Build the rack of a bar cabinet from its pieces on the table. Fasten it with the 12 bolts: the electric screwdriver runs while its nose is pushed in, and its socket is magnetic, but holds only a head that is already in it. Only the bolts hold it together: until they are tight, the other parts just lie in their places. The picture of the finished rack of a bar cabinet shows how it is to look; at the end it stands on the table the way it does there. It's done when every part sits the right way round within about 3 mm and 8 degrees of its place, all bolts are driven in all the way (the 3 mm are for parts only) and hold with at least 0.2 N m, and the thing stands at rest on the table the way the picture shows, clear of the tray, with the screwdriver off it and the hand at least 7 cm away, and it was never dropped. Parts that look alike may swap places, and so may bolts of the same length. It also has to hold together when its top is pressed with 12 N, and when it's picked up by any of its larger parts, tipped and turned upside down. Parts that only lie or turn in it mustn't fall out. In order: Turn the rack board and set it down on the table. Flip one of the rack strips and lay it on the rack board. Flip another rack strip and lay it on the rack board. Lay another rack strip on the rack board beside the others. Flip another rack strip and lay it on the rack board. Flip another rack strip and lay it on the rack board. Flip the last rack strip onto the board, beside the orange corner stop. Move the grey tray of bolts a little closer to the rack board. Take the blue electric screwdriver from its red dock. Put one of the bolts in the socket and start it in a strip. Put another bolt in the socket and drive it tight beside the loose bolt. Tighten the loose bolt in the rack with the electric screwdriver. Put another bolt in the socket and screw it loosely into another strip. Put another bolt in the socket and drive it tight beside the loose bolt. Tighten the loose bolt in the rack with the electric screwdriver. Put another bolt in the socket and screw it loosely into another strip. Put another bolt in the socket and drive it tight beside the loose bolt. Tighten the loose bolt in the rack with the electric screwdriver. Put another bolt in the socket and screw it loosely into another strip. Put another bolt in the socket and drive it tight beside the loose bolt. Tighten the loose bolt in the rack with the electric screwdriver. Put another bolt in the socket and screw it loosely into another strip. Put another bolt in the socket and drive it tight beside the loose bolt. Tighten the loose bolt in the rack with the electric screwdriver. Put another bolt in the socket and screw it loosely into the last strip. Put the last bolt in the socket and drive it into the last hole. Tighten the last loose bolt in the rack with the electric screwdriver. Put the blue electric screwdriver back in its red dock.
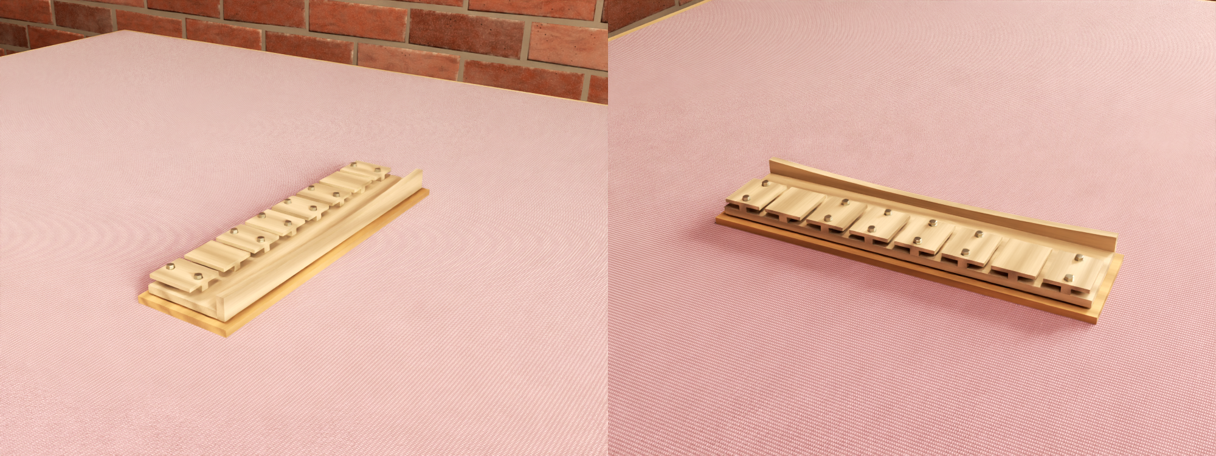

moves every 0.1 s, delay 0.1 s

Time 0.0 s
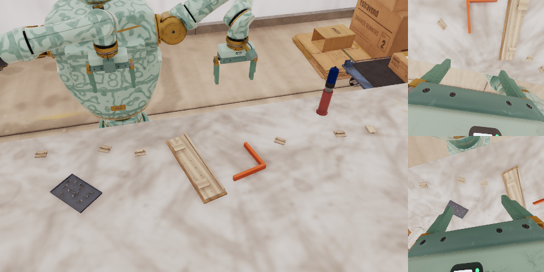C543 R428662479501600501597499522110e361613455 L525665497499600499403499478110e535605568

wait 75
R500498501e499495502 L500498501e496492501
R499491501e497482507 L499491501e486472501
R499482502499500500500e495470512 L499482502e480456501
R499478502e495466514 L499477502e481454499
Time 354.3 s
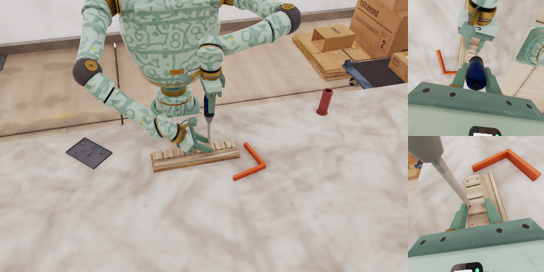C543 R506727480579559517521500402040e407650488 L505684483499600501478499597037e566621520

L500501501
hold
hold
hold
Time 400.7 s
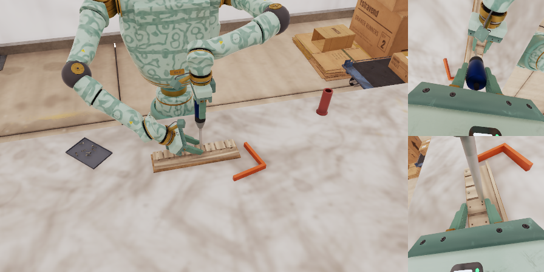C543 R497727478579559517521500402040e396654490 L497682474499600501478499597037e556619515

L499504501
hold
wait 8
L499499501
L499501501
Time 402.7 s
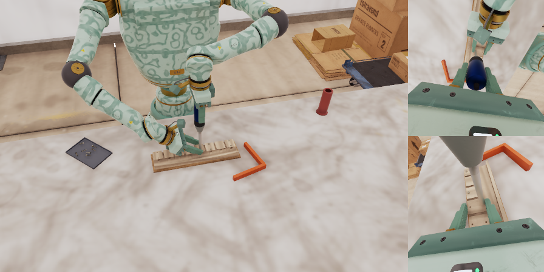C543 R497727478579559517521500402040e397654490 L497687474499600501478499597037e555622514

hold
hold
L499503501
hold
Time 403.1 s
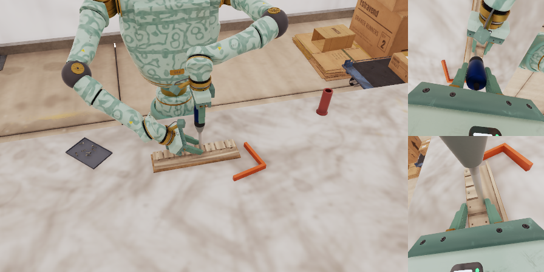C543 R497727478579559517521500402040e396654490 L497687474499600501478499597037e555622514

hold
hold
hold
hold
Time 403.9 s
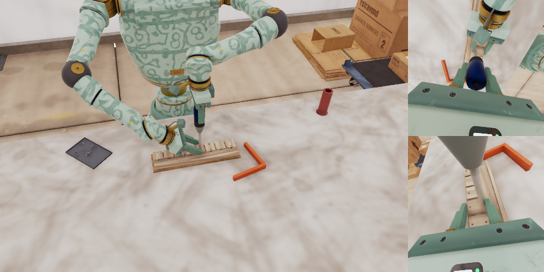C543 R497727478579559517521500402040e396654490 L497687474500600501478499597037e555622514

L500502501
hold
L500499501
L500495501
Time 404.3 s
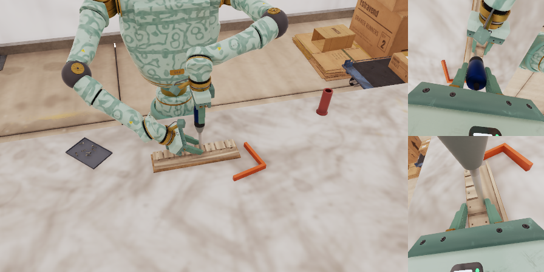C543 R497727478579559517521500402040e396654490 L497687474499600501478499597037e555622514

L500492501
L500487500
L500486501
L500488500
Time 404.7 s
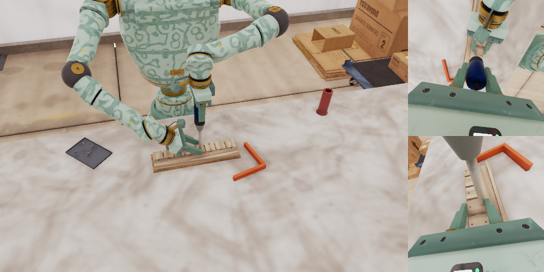C543 R497727478579559517522500402040e396654490 L497685474499600501478499597037e556620515

L499488501
R500499500500500500514 L499487501
L500490501
L500495501
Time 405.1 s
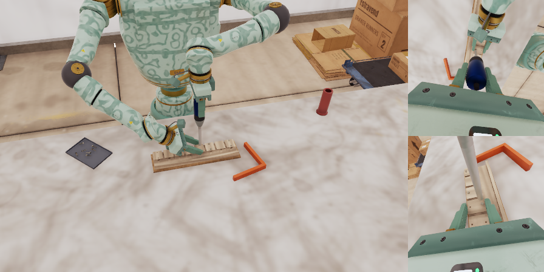C543 R497727478579559517522500402042e396654490 L497680474499600501478499597037e556617515

hold
hold
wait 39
R499498501
R496494500
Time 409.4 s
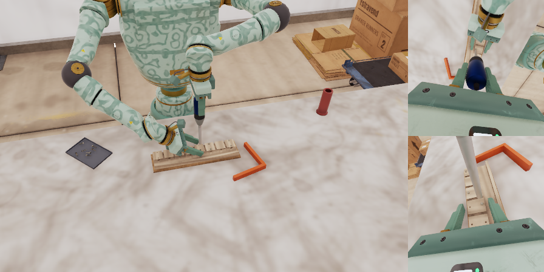C543 R497727478579559517522500402054e397654490 L497679474499600501478499597037e556617515

R491489499
R485486497
R478484495
R468480493
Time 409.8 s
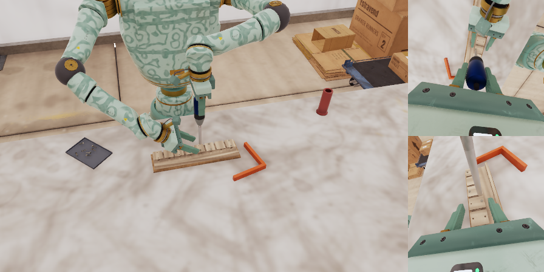C543 R492722477579559517521500402054e392651490 L497679474499600501478499597037e556617515

R459478493500498502460
R452483496498495507460
R449491502497492512467
R448499507497489516500
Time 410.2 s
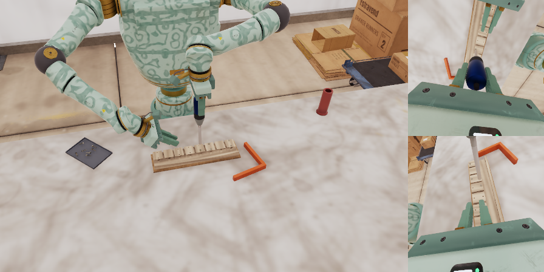C543 R476715474576563518524499403016e379642491 L497679474499600501478499597037e556617515

R447503510496486519500e491465499
R446504511496485520500
R445503511497484521500e492477503
R445504511498484521500e489489505
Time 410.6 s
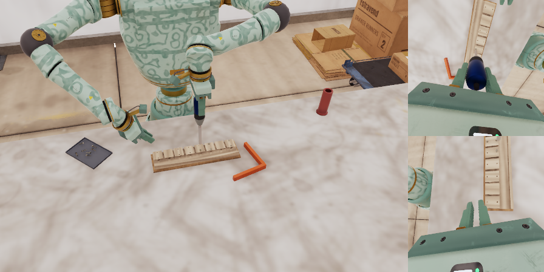C543 R450716478550583527544503410013e373627492 L497679474499600501478499597037e556616515

R444504510498484521500e488495507
R443504510499484521500e487498508
R443502509500484520500e488499507
R441503509500484520500e490500506
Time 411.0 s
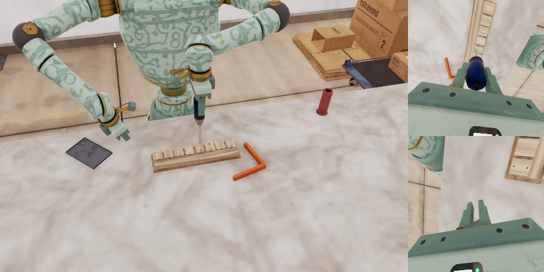C543 R425717482517593532561516422013e367624495 L497679474499600501478499597037e556616515

R442502507501484521500e492500506
R442501507502483521500e493502505
R443501508502484520500e492505506
R442501508503484521500e491507507
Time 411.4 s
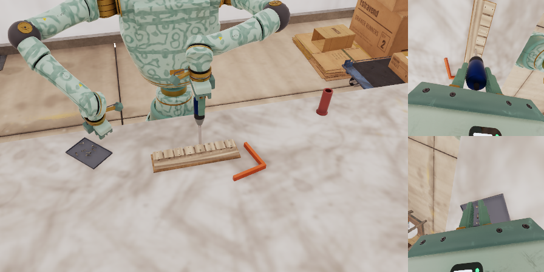C543 R400718485482593533570536438013e362625498 L497679474499600501478499597037e556616515

R446502508503486519500e492508507
R455508507503489514500e494510506
R468513505502493509500
R484515503501497505500
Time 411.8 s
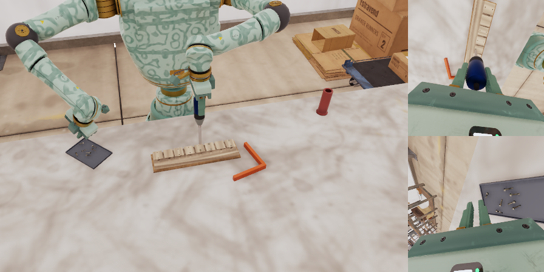C543 R379720488456584531570554453013e357628502 L497679474499600501478499597037e556617515

R495512502
R500506501
hold
hold
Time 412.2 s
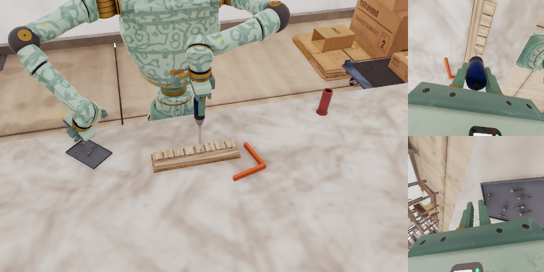C543 R376724489453583531569556454013e358631502 L497679474499600501478499597037e556617515

hold
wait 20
R500501501
R499507501
R499511501
